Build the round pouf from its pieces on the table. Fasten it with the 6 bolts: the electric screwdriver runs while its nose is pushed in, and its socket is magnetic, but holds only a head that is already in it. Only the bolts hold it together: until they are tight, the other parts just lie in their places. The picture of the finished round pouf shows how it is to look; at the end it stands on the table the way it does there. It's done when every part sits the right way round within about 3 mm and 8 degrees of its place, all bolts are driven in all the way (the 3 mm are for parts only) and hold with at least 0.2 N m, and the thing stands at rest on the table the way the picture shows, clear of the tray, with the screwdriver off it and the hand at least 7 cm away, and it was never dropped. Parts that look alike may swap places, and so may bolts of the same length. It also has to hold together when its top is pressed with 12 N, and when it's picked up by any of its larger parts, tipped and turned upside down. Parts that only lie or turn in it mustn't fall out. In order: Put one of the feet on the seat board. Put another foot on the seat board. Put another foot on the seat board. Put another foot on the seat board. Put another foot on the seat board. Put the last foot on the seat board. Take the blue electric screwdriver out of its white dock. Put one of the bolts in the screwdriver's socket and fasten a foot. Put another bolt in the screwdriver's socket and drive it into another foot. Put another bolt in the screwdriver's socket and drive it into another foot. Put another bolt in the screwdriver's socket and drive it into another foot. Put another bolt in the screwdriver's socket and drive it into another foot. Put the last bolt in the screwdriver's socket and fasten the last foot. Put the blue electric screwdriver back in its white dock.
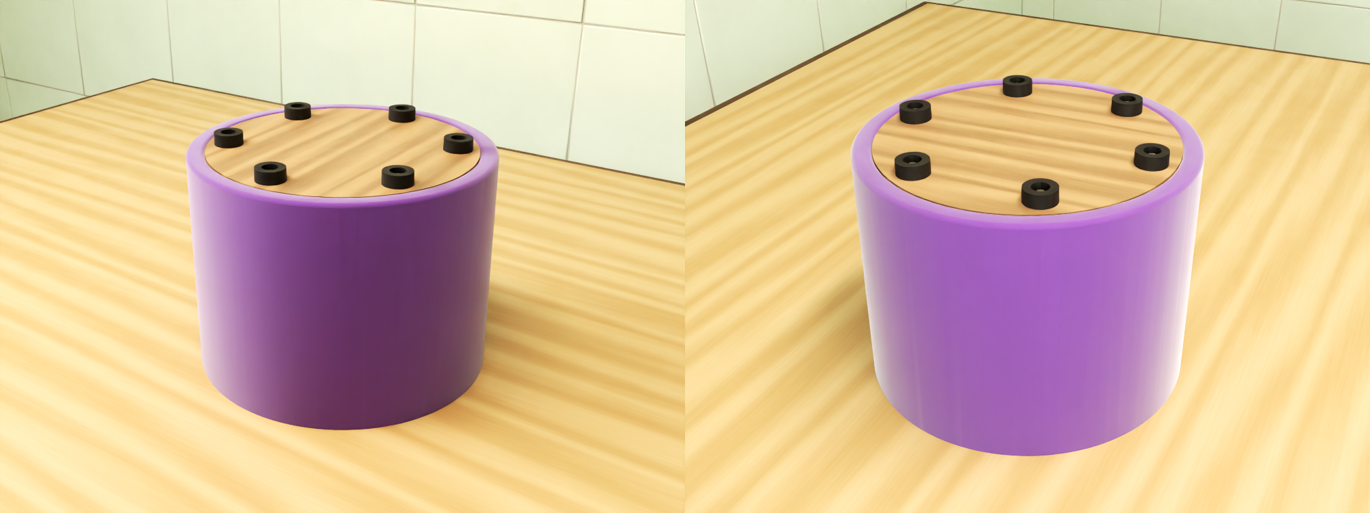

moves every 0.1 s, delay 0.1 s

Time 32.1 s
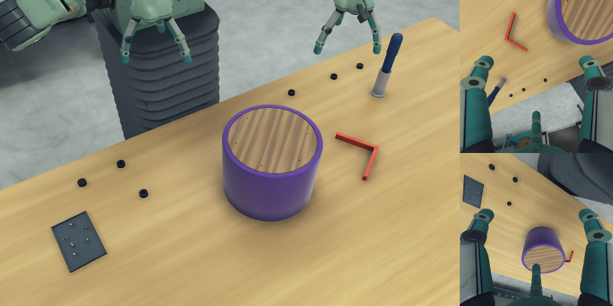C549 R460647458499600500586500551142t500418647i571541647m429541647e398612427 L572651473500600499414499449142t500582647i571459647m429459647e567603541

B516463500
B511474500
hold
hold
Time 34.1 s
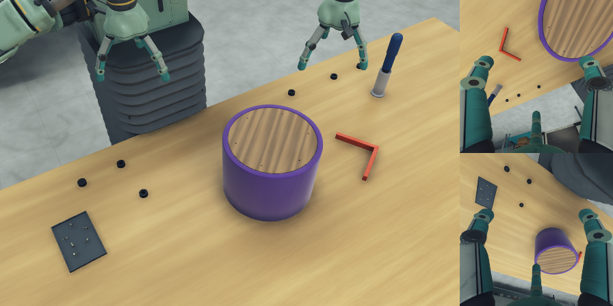C549 R449647442500600501586500551142t500418647i571541647m429541647e389612414 L561651458500600500414500449142t500582647i571459647m429459647e557603528

hold
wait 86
R499501500500498500500t500503501i497498501m503498501 L498501503t500497501i496502502m504502502
R499505499500494500500t500507502i491495503m509495503 L498505507500501500500t500493502i491505503m509505503
R498512497500487500500t500514504i482490505m518490505 L497512515500503500500t500486504i482510505m518510505
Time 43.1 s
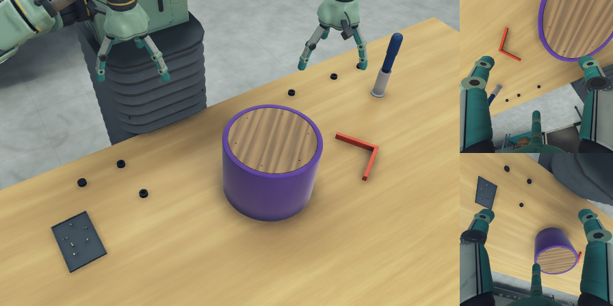C549 R449648442500600501585500552142t500420647i569540647m431540647e389612414 L561651458500600500414500449142t500580647i569460647m431460647e558603528

R496520494500478500500t500523504i470483505m530483505 L496519523500505500500t500477505i470517505m530517505
R495528492500469500500t500520502i473485502m527485502 L495526530500506500500t500480502i473515502m526515502
R495535490500462499500t500520500i474485498m526485498 L495532536500508500500t500480500i474515498m526515498
R495540489500458499500t500509498i489493497m511493497 L495536539500508500500t500491498i489507497m511507497
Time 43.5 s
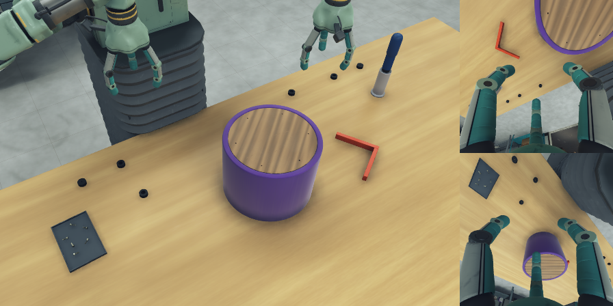C549 R448655440499600501567500574082t500444651i539523652m461523652e387615413 L560659466500600500411500454082t500556652i539477652m461477652e561606535

R496543487500456499500t500517495i483490491m517490491 L495538541500509500500t500484495i483510491m518511491
R497543487500455500500t500511495i490494493m510494493 L495538541500509500500t500490496i490506493m510506493
R496543487500455500500t500499498i506503498m494503498 L495538541500509500500t500502498i506497498m494497498
R496542487499455500500t500489500i519511502m481511502 L495539541500509500500t500510500i519489502m481489502
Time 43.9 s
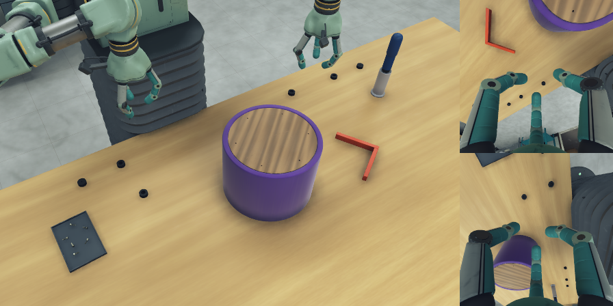C549 R447671435500600501520499598043t500461646i522512644m478512644e383623411 L559673480501600500407500464044t500540647i522487644m478488644e567615549

R495542487499455499500t500486500i524514502m476514502 L495540541500508501500t500514499i524486502m476486502
R495541487500455499500t500496500i512507501m488507501 L495540540500509500500t500503499i512493500m488493500
R494542488500455499500 L495539540500509500500
R494542488500455500500t500505500i496498500m504498500 L495538539500509500500t500495500i496502500m504502500
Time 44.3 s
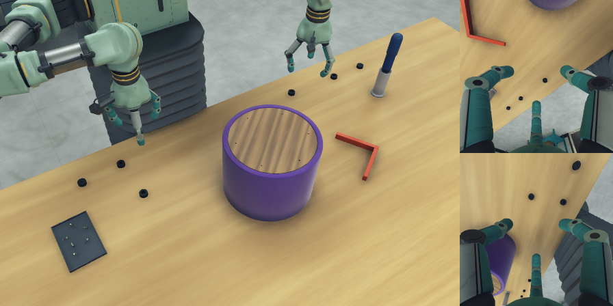C549 R446684431500600500472499596085t500448647i543525647m457525647e379630409 L558686493500600499404500473085t500552647i543475647m457475647e570625563

R495542488499455500500t500505500 L496539539500508500500t500495500
R496541488500455500500t500511494i491495493m509495493 L496540538500508500500t500490494i491505494m509505494
R496540487500455499500t500504499i495497499m505497499 L496541539501509500500t500493499i492505499m509505499
R496540487500455499500t500511498i486492497m514492497 L495540540500509500500t500485497i482510495m518510495
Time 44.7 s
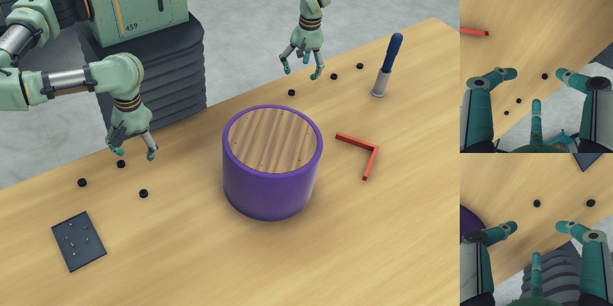C549 R444701426499600501421499562067t500459644i536521644m464521644e377636409 L557702508500600499401500484067t500542644i536479644m464479644e569634576

R495541487499457499500t500518494i478487492m522487492 L495540541500509500500t500479493i475514489m525514489
R496541490499461499500t500518493i479488491m521488491 L495538538500508500500i479512489m520512489
R496539493500468500500t500516492i481489489m519489489 L497536532500507500500t500487493i485509490m514509490
R497535496500478500500t500490501i508505495m492505495 L498533523500505500500t500495497i495503496m505503496
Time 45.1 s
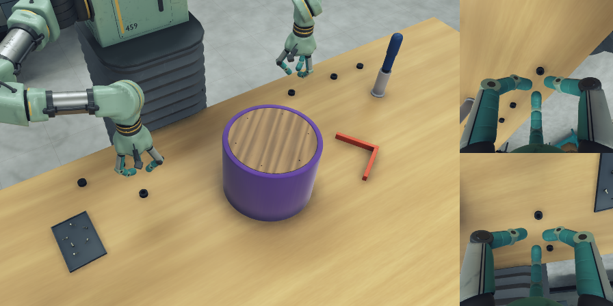C549 R443714422499600500402499520027t500475639i517510638m483510638e375642409 L555715520500600500400500494021t500522638i514492635m486492635e566643589

R498530498500487500500t500490498i513508497m487508497 L498530514t500502498i505497499m495497499
R499523499t500492496 L498524507t500510499i515492501m486491501
R499516500 L498517503t500512498i516491501m484491501
R499508500t500500498m497501500 L498509501
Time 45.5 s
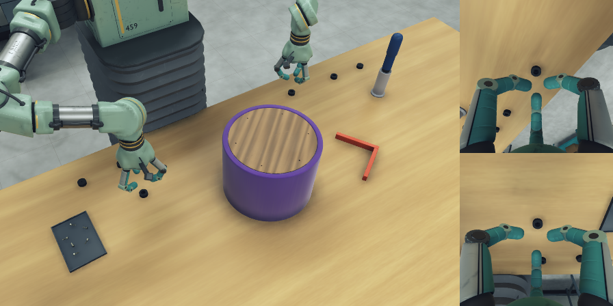C549 R443727421499600500400499499042t500470635i524514632m476514632e377647409 L555727527500600500400500498027t500524634i518490632m482490632e564646593

R499503500t500500498 Lm494497500
Rt500500499i501500500 L499500501t500501499
hold
hold
hold
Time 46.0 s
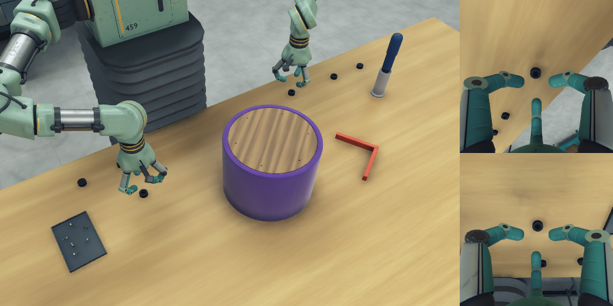C549 R443729421499600500400499499044t500470633i526515632m474515632e377649409 L555729527500600500400500498044t500530632i526485633m474485632e564646593

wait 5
R499499501500499500500
hold
R499502501
R498505501
R498512501
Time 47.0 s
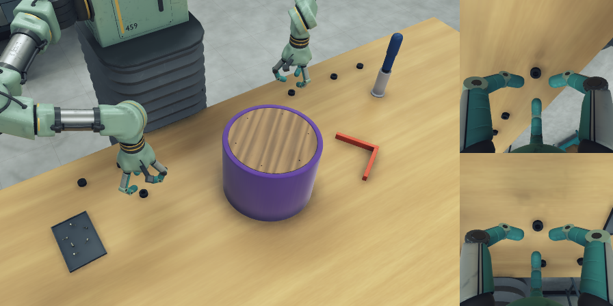C549 R443729421499600500400499499044t500470633i526515632m474515632e377649409 L555729527500600500400500498044t500530632i526485633m474485632e564646593

R497518500
R497521500
R497521500
R498518500
